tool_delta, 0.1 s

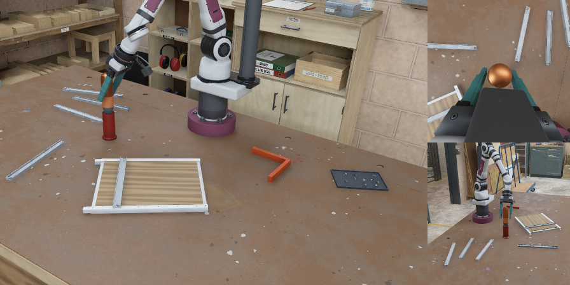R -304 537 1336, -43 89 17, 37 0 93, 54. Camera 690, 3 46 89, 100 -6 0

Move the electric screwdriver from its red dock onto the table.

R498500504500500500500
